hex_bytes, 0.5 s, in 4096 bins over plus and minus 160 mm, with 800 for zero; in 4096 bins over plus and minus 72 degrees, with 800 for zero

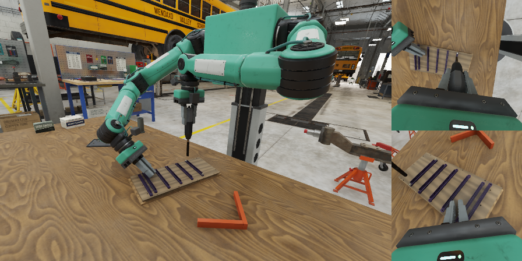R -150 365 557, 70 70 -15, -21 0 -98, 8. L -20 192 665, 0 100 0, 82 0 57, 30. Base. Camera 1155, 1 33 94, 100 -4 0

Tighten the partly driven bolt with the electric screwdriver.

805801803800800800EAF38B7FE8038017FE80FD1F800800800
